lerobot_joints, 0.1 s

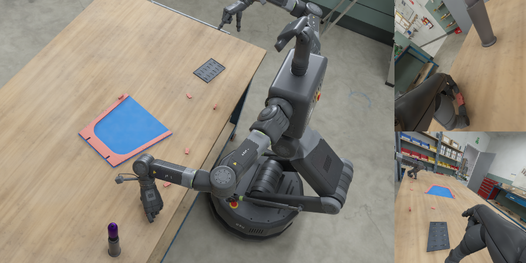R joints 53 78 -30 105 125 -65 -23, 447 -284 194, -7 45 -89, 66 69 29, 71, tips 15 -12 123, 15 104 124, 6 43 74, -10 41 66, -21 39 59. L joints 52 78 -50 74 55 -106 129, 353 674 -4, 0 0 -100, 73 -68 0, 18, tips 17 -24 106, 17 -71 107, 6 -44 73, -10 -40 65, -21 -39 59. Torso joints 182. Base. Camera 12 1375 1631, 17 -57 -80, -89 -43 12
{"right_j1.pos": 53.3, "right_j2.pos": 77.6, "right_j3.pos": -29.7, "right_j4.pos": 105.1, "right_j5.pos": 125.2, "right_j6.pos": -64.6, "right_j7.pos": -23.5, "right_grip.pos": 74, "right_thumb_x.pos": 14.7, "right_thumb_y.pos": -12.0, "right_thumb_z.pos": 122.7, "right_index_x.pos": 14.9, "right_index_y.pos": 104.3, "right_index_z.pos": 124.2, "right_middle_x.pos": 6.0, "right_middle_y.pos": 43.3, "right_middle_z.pos": 73.9, "right_ring_x.pos": -9.7, "right_ring_y.pos": 40.6, "right_ring_z.pos": 65.7, "right_little_x.pos": -21.4, "right_little_y.pos": 38.9, "right_little_z.pos": 59.4, "left_j1.pos": 52.3, "left_j2.pos": 77.8, "left_j3.pos": -50.1, "left_j4.pos": 74.5, "left_j5.pos": 54.9, "left_j6.pos": -105.8, "left_j7.pos": 129.3, "left_grip.pos": 19, "left_thumb_x.pos": 16.7, "left_thumb_y.pos": -23.8, "left_thumb_z.pos": 106.1, "left_index_x.pos": 16.9, "left_index_y.pos": -70.6, "left_index_z.pos": 107.2, "left_middle_x.pos": 6.0, "left_middle_y.pos": -43.7, "left_middle_z.pos": 73.4, "left_ring_x.pos": -9.9, "left_ring_y.pos": -40.2, "left_ring_z.pos": 64.9, "left_little_x.pos": -21.3, "left_little_y.pos": -39.3, "left_little_z.pos": 58.8, "t1.pos": 182.0, "forward.pos": 0.0, "left.pos": 0.0, "turn_left.pos": 0.0}

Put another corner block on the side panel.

{"right_j1.pos": 53.3, "right_j2.pos": 77.6, "right_j3.pos": -29.7, "right_j4.pos": 105.1, "right_j5.pos": 125.2, "right_j6.pos": -64.7, "right_j7.pos": -23.5, "right_grip.pos": 73, "right_thumb_x.pos": 14.8, "right_thumb_y.pos": -11.8, "right_thumb_z.pos": 122.8, "right_index_x.pos": 15.0, "right_index_y.pos": 105.1, "right_index_z.pos": 124.2, "right_middle_x.pos": 6.0, "right_middle_y.pos": 43.1, "right_middle_z.pos": 73.7, "right_ring_x.pos": -9.7, "right_ring_y.pos": 40.3, "right_ring_z.pos": 65.9, "right_little_x.pos": -20.9, "right_little_y.pos": 39.3, "right_little_z.pos": 59.5, "left_j1.pos": 52.3, "left_j2.pos": 77.7, "left_j3.pos": -50.1, "left_j4.pos": 74.3, "left_j5.pos": 54.8, "left_j6.pos": -105.7, "left_j7.pos": 129.2, "left_grip.pos": 12, "left_thumb_x.pos": 16.7, "left_thumb_y.pos": -28.5, "left_thumb_z.pos": 104.5, "left_index_x.pos": 17.6, "left_index_y.pos": -65.7, "left_index_z.pos": 105.8, "left_middle_x.pos": 6.0, "left_middle_y.pos": -43.7, "left_middle_z.pos": 70.4, "left_ring_x.pos": -9.9, "left_ring_y.pos": -40.1, "left_ring_z.pos": 61.9, "left_little_x.pos": -20.2, "left_little_y.pos": -39.2, "left_little_z.pos": 55.8, "t1.pos": 182.0, "forward.pos": 0.0, "left.pos": 0.1, "turn_left.pos": 0.0}
